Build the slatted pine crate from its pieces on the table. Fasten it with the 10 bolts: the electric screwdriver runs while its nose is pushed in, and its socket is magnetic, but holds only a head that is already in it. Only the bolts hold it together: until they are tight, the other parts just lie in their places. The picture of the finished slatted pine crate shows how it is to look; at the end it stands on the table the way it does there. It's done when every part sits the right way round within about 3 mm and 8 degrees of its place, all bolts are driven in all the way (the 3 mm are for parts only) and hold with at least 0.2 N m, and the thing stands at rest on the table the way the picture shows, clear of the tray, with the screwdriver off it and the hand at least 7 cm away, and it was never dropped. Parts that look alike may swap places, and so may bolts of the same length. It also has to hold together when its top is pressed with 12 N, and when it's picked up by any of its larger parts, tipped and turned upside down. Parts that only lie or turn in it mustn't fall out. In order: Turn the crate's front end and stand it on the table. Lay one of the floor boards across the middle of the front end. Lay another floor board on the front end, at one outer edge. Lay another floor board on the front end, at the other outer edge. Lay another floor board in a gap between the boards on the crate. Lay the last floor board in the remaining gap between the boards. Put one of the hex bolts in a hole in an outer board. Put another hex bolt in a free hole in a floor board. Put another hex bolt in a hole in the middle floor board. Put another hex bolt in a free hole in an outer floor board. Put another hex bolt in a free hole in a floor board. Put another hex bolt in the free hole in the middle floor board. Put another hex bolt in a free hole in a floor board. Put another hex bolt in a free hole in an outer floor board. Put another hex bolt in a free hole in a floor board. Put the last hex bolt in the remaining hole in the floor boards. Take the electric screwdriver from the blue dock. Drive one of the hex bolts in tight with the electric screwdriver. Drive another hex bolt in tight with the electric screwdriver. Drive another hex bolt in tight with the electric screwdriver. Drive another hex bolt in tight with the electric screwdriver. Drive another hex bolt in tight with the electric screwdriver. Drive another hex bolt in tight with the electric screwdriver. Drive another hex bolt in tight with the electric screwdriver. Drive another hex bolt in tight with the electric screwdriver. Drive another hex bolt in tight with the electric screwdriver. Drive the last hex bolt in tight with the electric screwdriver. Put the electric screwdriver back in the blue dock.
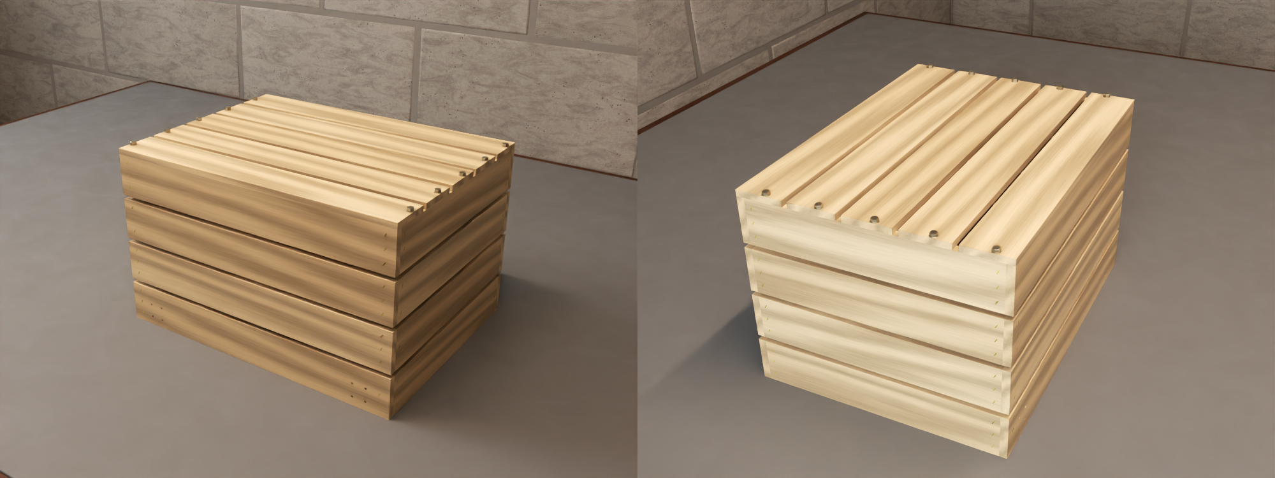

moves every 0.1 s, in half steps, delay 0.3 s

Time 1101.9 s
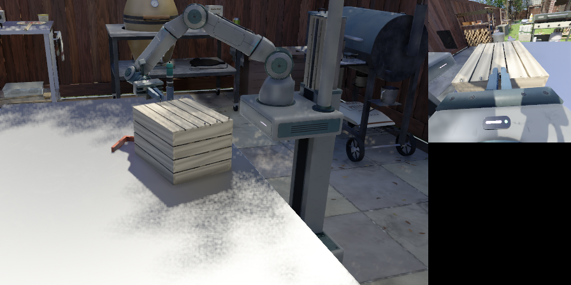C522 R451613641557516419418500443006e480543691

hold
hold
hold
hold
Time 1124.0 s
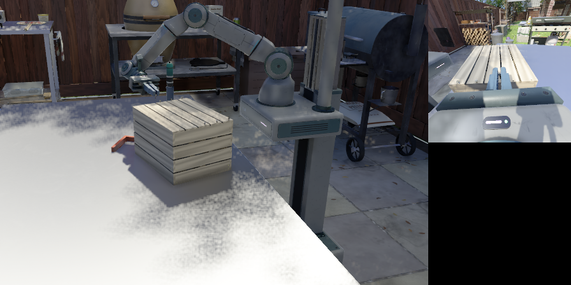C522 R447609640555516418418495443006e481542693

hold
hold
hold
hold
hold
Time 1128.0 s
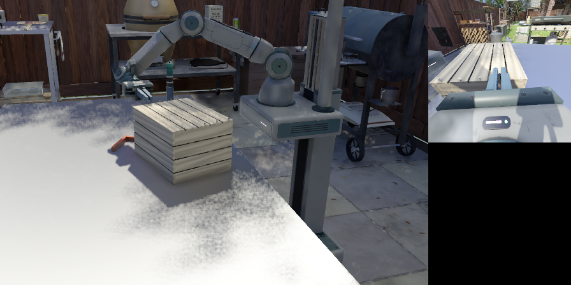C522 R441613634555516418418495443006e477549689

R500506500
hold
hold
hold
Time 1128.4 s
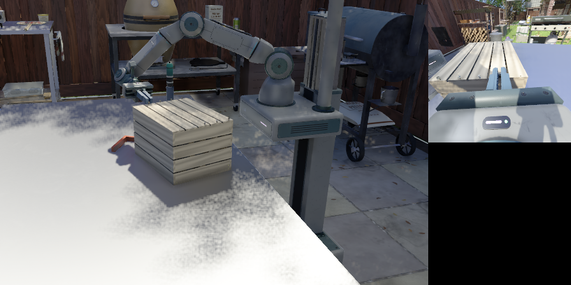C522 R441614634555516418418495443006e477550689

hold
hold
hold
Re498502511
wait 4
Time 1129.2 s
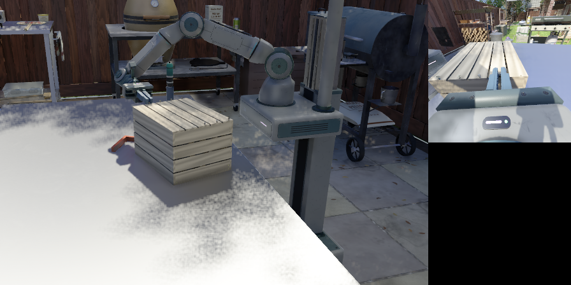C522 R441615634555516418418495443006e477551690

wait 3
R500504497500500500514
R500504497500500500509
R500500500
hold
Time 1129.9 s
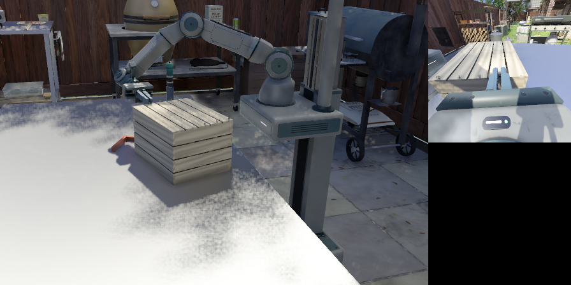C522 R441615634555516418418495443011e477551691

R500498503
R495490506
R490478513
R486464521
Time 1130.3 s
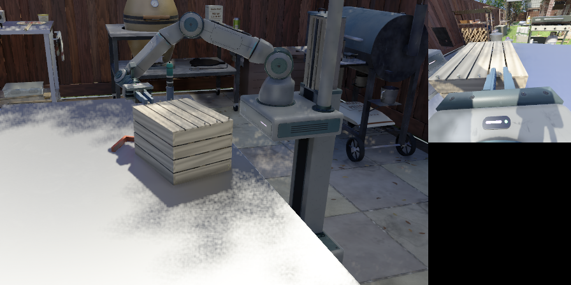C522 R441615634555515418418495443015e477551691

R484462525500500500503
R489476521503500500500
R496496521506502501495
R500514533514512502500
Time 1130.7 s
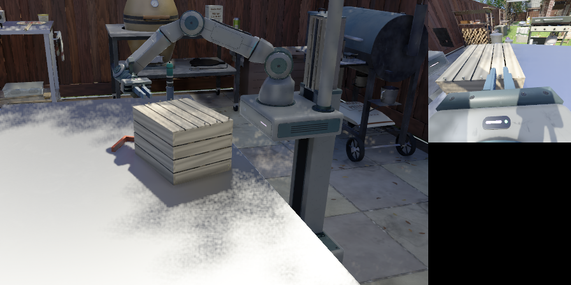C522 R439609637555516418418495443016e477550692

R503528550522522503500
R507540568532532506500
R508548580538540507500
R508548587540542507500
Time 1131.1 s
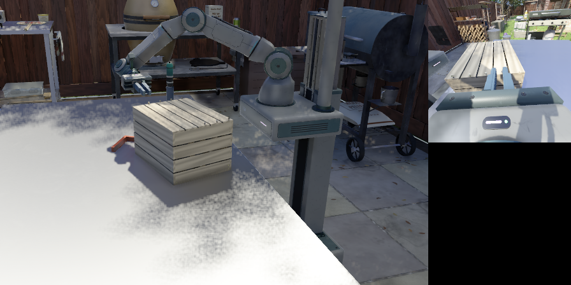C522 R438610644550522417415498448013e479546694

R506550591542542506500
R505552589542544506500
R506552591541544504500
R507548595542542503500
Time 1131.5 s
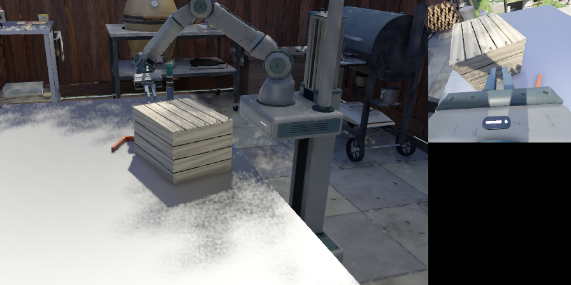C522 R440620661524547415403506476013e487533699

R507548598543542500500
R510546598542544498500
R511544600539544495500
R512542602538544491500
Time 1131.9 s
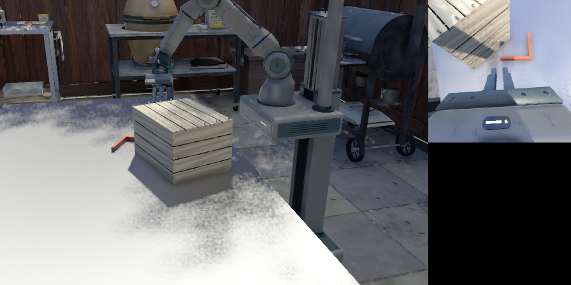C522 R442631682498572430401507511013e495523700

R512544602540544487500
R514546597538544484500
R516546593534544479500
R519544594533544477500
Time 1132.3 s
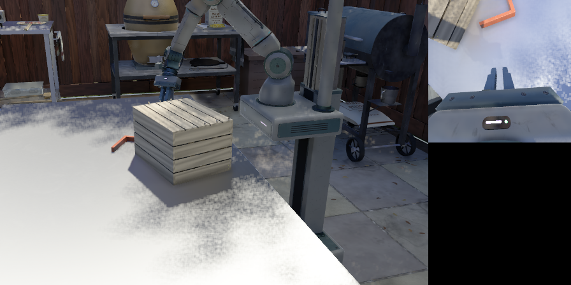C522 R445641704483589457410505544013e499519699

R519542588532542476500
R517538575527536479500
R510534560522528483500
R508530537514518489500
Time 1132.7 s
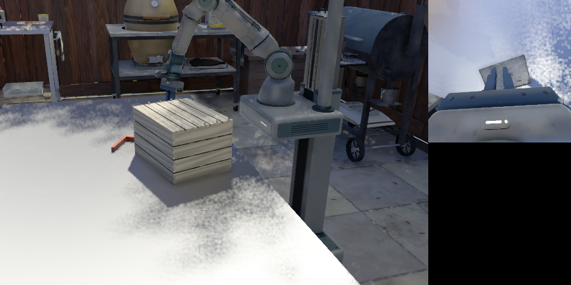C522 R448649722488598482427503569013e494523693

R503526518508510494500
R502522506
R501516502
R500508500
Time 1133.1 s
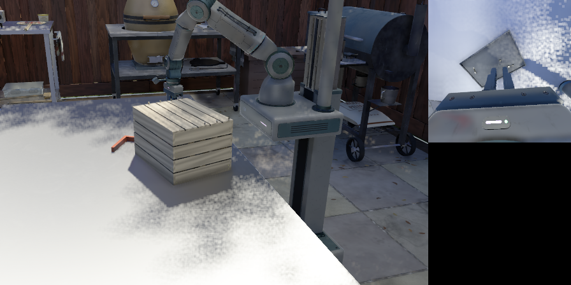C522 R452657735498600499444500583013e487532688

R499504498
hold
hold
hold
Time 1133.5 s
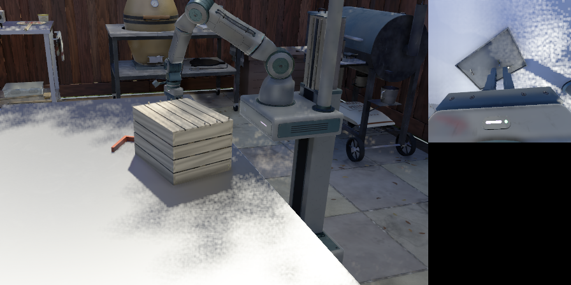C522 R452660736499600500446499584013e485535688

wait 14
R496502498
R491502494500502500500
R484504489
R478506484500504500500
R478510484
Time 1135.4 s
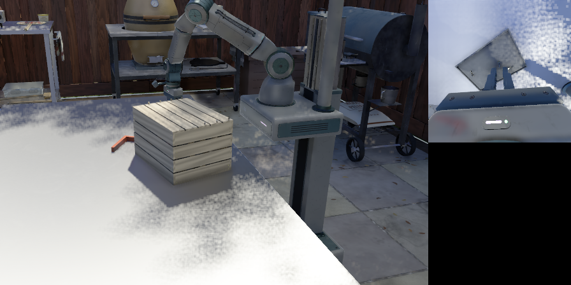C522 R451660735499600500446500584013e485535688

R486512491
R495514496
R499510498
R499508498
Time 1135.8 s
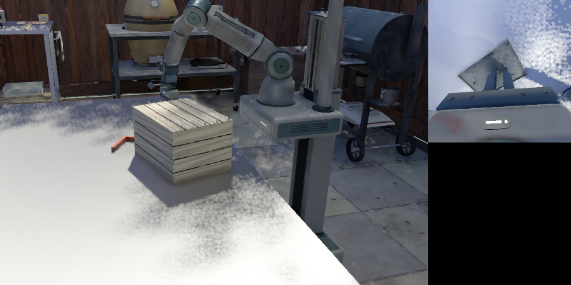C522 R447662733499600500448500585013e483537685

hold
R498502501
hold
hold
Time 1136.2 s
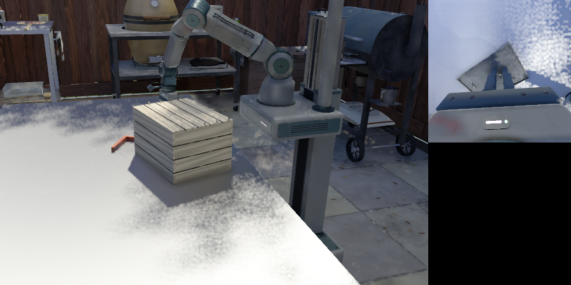C522 R447664732499600500448500585013e482539685

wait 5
R500502500500500500487
hold
hold
hold
hold
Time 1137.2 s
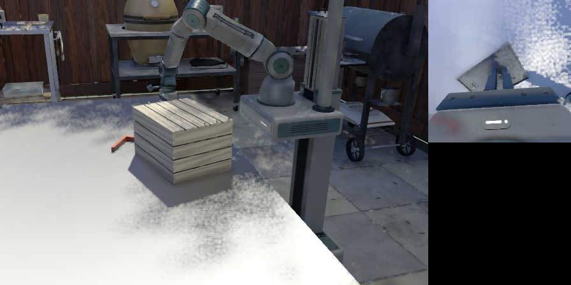C522 R446664732499600500448500585006e482539685

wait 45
R500500500
R500492500
R502482499
R499466486495496504500
R495454466489488508500
R491450439481478515500
R490450414473470521500e545440523
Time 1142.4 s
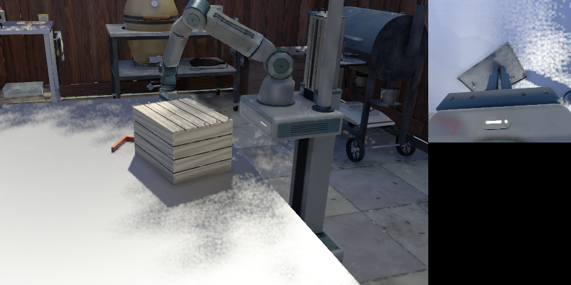C522 R446663732499600500448500585006e482538685

R489450400467464523500
R490448394465462524500
R490446394464460525500
R492446393463460523500
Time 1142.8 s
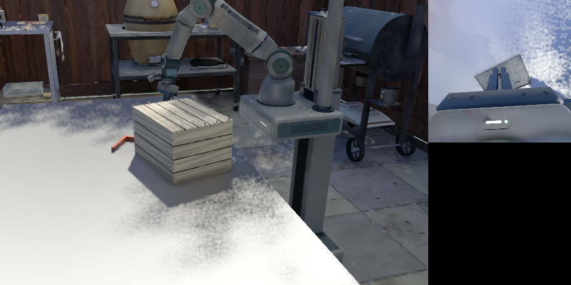C522 R444652720490599487435504576006e490527688

R490446392462462519500
R490446392461462518500
R492444393459462516500
R494442396458462512500
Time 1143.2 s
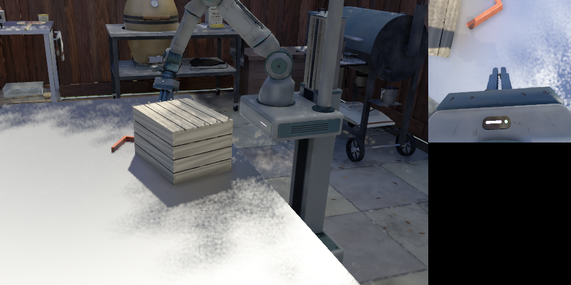C522 R442641698480589459416506553006e499518694

R497442397458462507500
R500444397456462506500
R500444397457462503500
R500442397456462498500
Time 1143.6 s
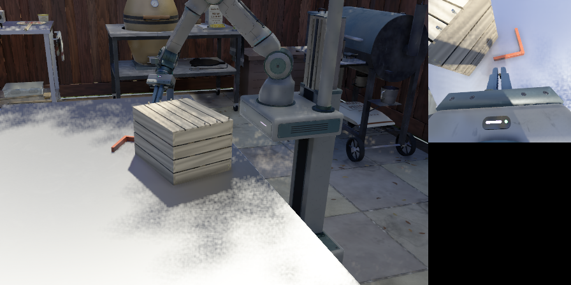C522 R440629675486571431404506526006e499518697

R498442398456462498500
R497444404456464498500
R499456420463468498500
R501470436472474499500
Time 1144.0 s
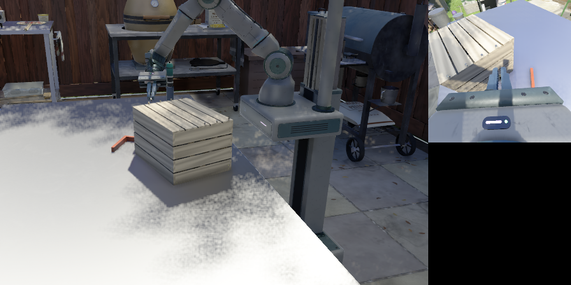C522 R439616652507546411400507495006e494524697

R501492459482484499500
R501512479489492498500
R501518492494496499500
R500514497
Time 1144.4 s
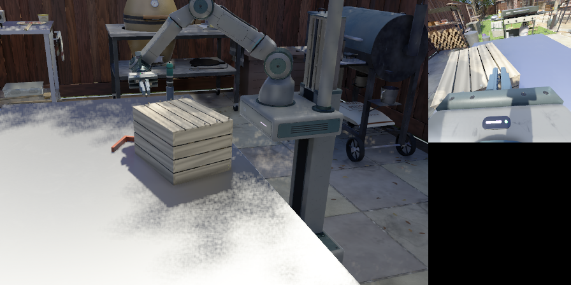C522 R438606635529521407404502470006e486535695

R500510500
R498508501
hold
hold
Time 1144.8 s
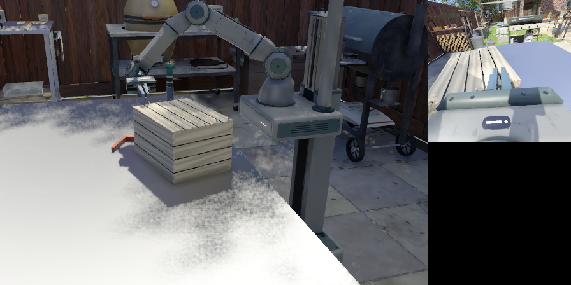C522 R438609632533516407406500466006e483540694

hold
hold
hold
hold
hold
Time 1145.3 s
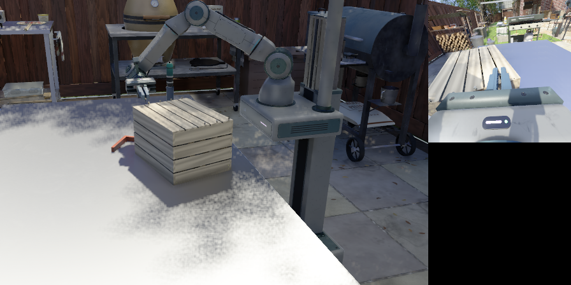C522 R438610632533516407406501466006e482540694

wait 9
R499500498
R494500495
R484502489
R476502485
R473502485
R476502485
R482502489
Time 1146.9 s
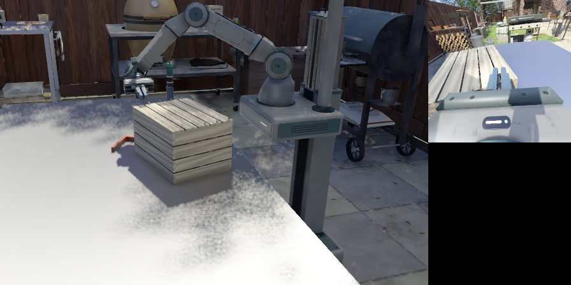C522 R437610631533516407406501466006e481542694

R490504493
R495504496
R497504500
R498504501
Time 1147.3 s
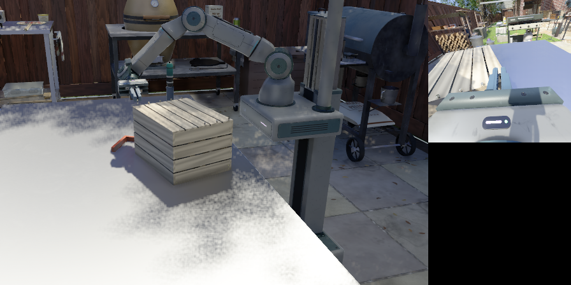C522 R431611628534516407406501466006e479546692

R500502500
hold
hold
hold
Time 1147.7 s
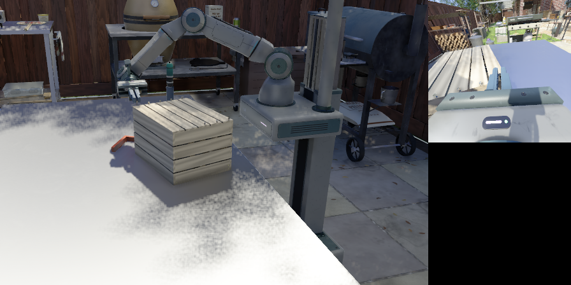C522 R431612628533516407406501466006e479547692

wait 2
R500502500
R502504499
R502506499
R502508499
R502508499
hold
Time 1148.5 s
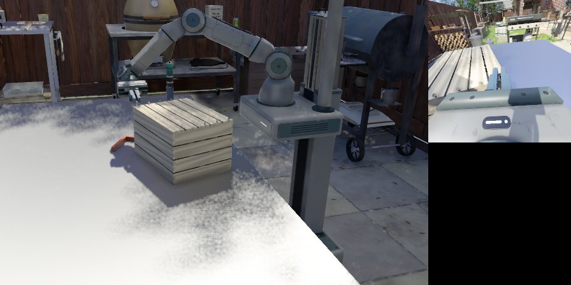C522 R431612627533516407406501466006e479547692

hold
R499508498
hold
R499506498
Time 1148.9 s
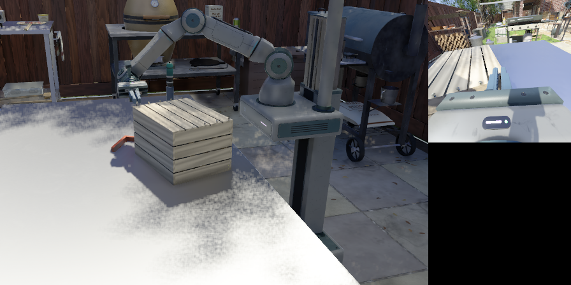C522 R431613627533515407406500466006e478548692

R502504499
hold
hold
hold
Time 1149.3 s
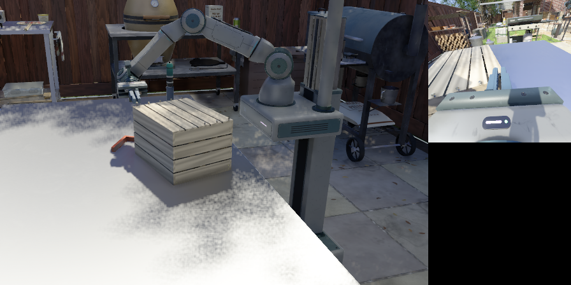C522 R431613627533515407406500466006e478548692

hold
Re499502508
hold
hold
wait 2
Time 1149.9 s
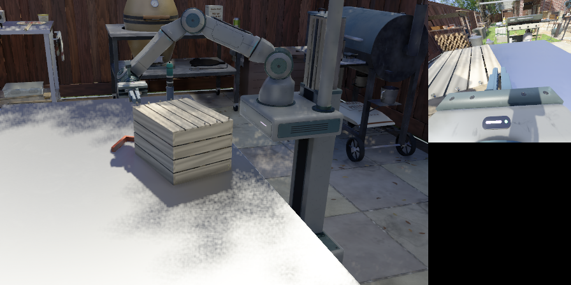C522 R431613627533516407406500466006e478547692

hold
R500504497
R499504498
R498502501
R501502502
R503504500
R501502502
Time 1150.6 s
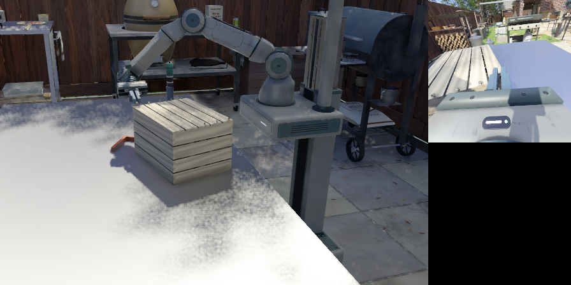C522 R431613627533515407406501466006e478548693

hold
R500502503
R498502501
R500502500500502500500
R500502500
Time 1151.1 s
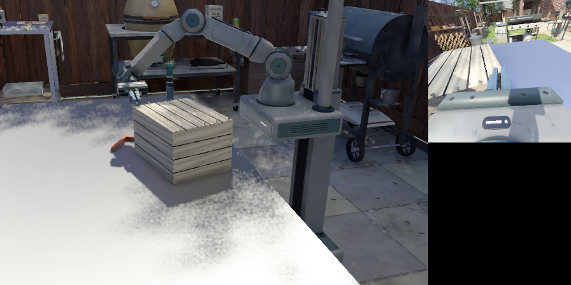C522 R431613627533516407406500466006e478548693

R500502500
R500504500
hold
R500502500
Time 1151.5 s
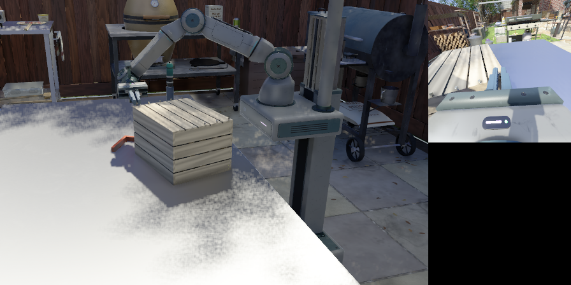C522 R431614627532516407405500467006e478548693

R500502500503500500500
R500504500
R501504502
hold
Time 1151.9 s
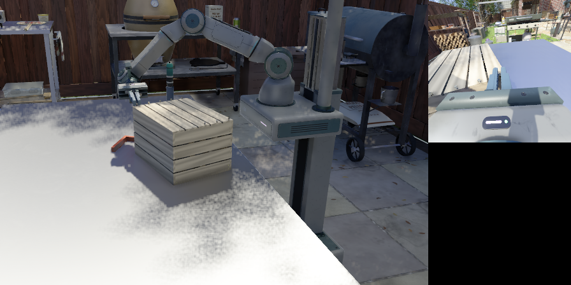C522 R431614627532516407405500467006e478548693

R500506503
hold
R500504500
hold
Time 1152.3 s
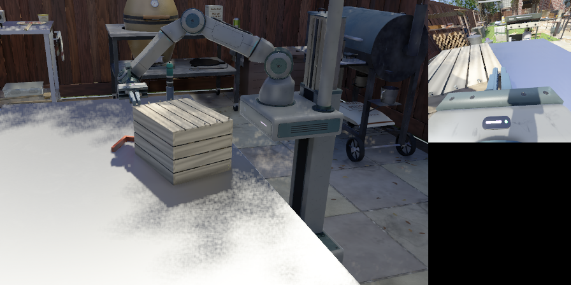C522 R431614627532516407405500467006e478548693

hold
R500500500500500500500
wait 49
R500500500500500500514
R500500500500500500509
hold
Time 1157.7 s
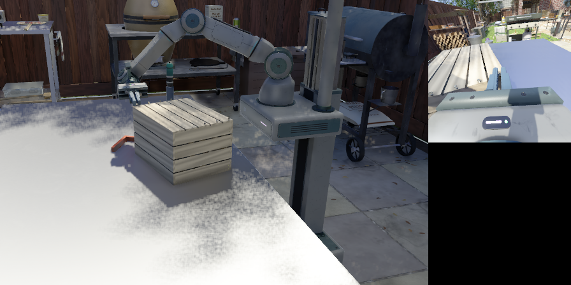C522 R431614627532516407405501467006e478548693

hold
R500496503
R496486508
R492476519
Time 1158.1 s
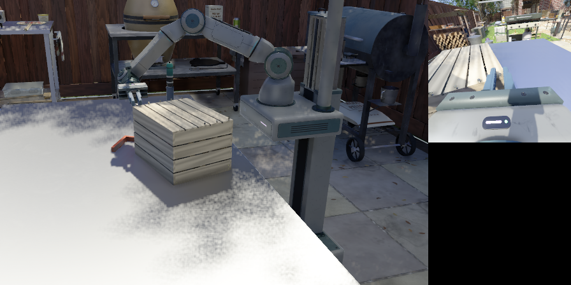C522 R431614627532516407405501467015e478548693

R490468533501500502500
R494474548508498504503
R503498566516494508500
R511522580523490513495
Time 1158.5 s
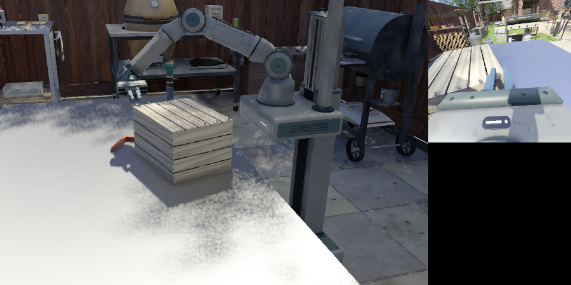C522 R430612629532516407405501467015e479547694

R514540595529488515500
R518546602533486517500
R522548604535486519500
R520550603535486519500
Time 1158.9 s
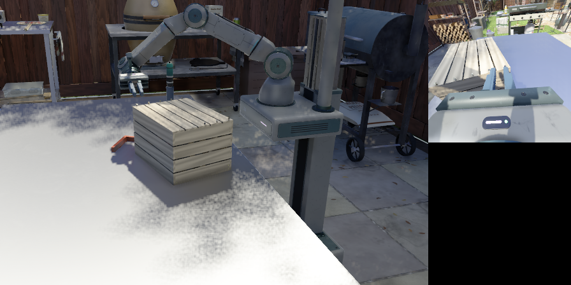C522 R430611642535528410407499464013e481543697

R519548604535486519500
R517548605533486520500
R516548606534486522500
R514548607534486522500
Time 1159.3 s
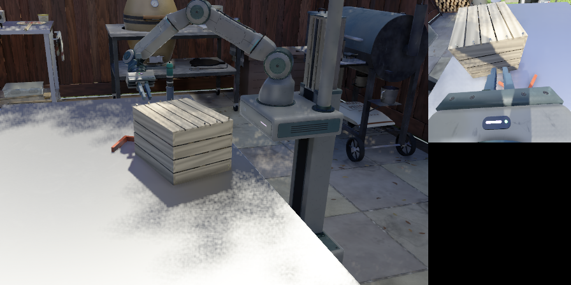C522 R434620662537551422410497456013e484538700

R513546606533486523500
R511546607531486524500
R511548607531486524500
R510548606532486526500
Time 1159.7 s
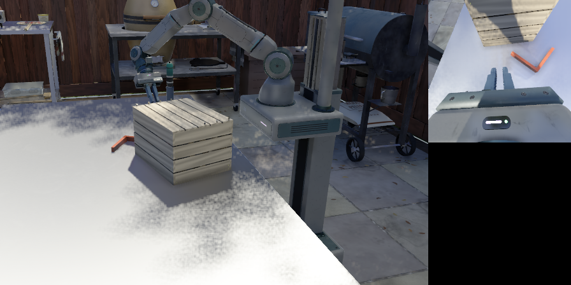C522 R439632687534576444416497445013e487534701

R512546604531486527500
R513544606531486527500
R510544608529486525500
R505542602527488525500
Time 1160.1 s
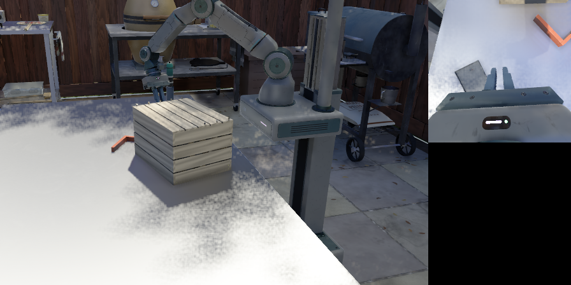C522 R442642711523591467423497436013e489531703

R504536588524490522500
R504530565519492518500
R502528536513494510500
R501524517
